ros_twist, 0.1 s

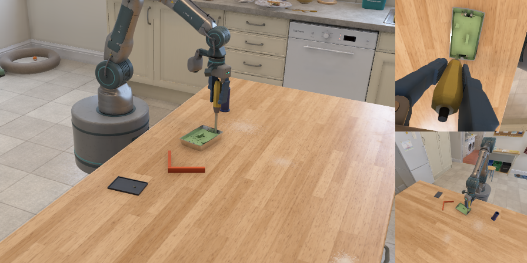R 498 2 164, 0 -1 -100, -94 33 0, 30. Base. Camera 1199 -1686 914, -37 82 -44, 90 43 3

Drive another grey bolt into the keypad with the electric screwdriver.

twist: {linear: {x: 0.000, y: 0.000, z: 0.000}, angular: {x: 0.00, y: 0.00, z: 0.00}}
gripper: {position: 0.021}
cmd_vel: {linear: {x: 0.000, y: 0.000}, angular: {z: 0.00}}
